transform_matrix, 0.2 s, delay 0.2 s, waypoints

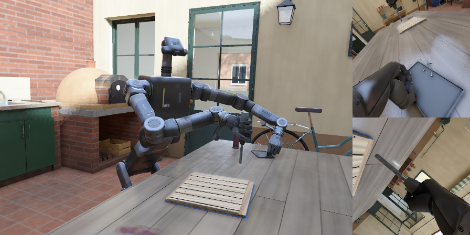R 642 -47 985, 75 -65 -11, 63 76 -18, 0, tips 35 63 103, 20 37 70, 6 35 70, -9 31 65, -21 29 64. L 423 479 761, -17 -18 -97, -50 86 -7, 6, tips 17 -32 107, 18 -62 108, 7 -44 74, -10 -40 66, -21 -39 59. Base. Camera 1284 -922 1198, -77 62 -14, 62 78 3
right matrix: -0.196 0.630 0.751 0.642 -0.066 0.756 -0.651 -0.047 -0.978 -0.177 -0.106 0.985; gripper: 0.000; thumb: 0.035 0.063 0.103; index: 0.020 0.037 0.070; middle: 0.006 0.035 0.070; ring: -0.009 0.031 0.065; little: -0.021 0.029 0.064
left matrix: -0.849 -0.499 -0.174 0.423 -0.472 0.864 -0.175 0.479 0.238 -0.066 -0.969 0.761; gripper: 0.006; thumb: 0.017 -0.032 0.107; index: 0.018 -0.062 0.108; middle: 0.007 -0.044 0.074; ring: -0.010 -0.040 0.066; little: -0.021 -0.039 0.059
base: 0.000 0.000 0.000

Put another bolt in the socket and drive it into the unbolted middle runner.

right matrix: -0.204 0.629 0.750 0.643 -0.067 0.755 -0.652 -0.047 -0.977 -0.183 -0.112 0.985; thumb: 0.035 0.065 0.101; index: 0.022 0.046 0.055; middle: 0.005 0.042 0.057; ring: -0.010 0.044 0.053; little: -0.022 0.041 0.048
left matrix: -0.846 -0.504 -0.176 0.423 -0.476 0.861 -0.179 0.480 0.241 -0.068 -0.968 0.759; gripper: 0.001; thumb: 0.017 -0.037 0.107; index: 0.019 -0.055 0.108; little: -0.022 -0.039 0.060
base: 0.000 0.000 -0.001
